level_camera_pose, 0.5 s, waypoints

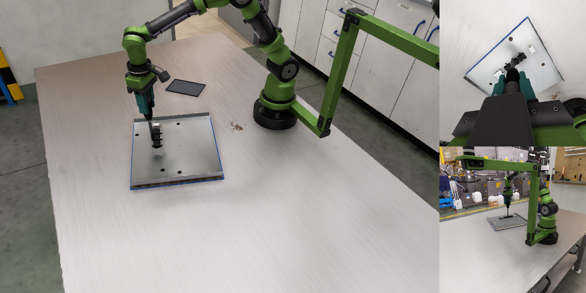R -228 595 842, 0 100 0, 33 0 94, 30. Camera 752, 0 67 74, 100 0 0
R443649460500600500533500594030

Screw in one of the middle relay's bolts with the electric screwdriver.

R443650460500600500533500594000
